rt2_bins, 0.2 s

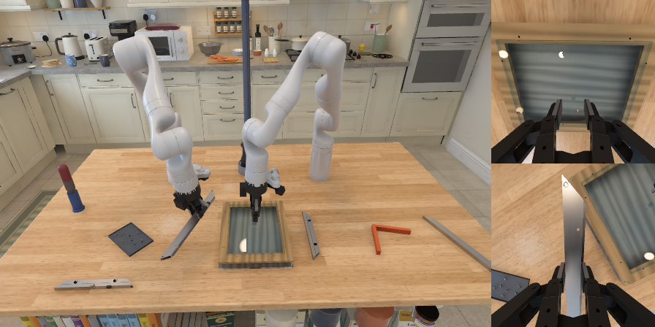R 462 -186 142, -26 7 -96, 49 87 -8, 23. L 431 12 103, -1 -4 -100, 100 1 -1, 34. Camera 1246 -22 798, -86 1 -52, 2 100 -2

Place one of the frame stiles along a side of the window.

0 128 139 143 132 158 95 255 129 135 148 105 135 134 146
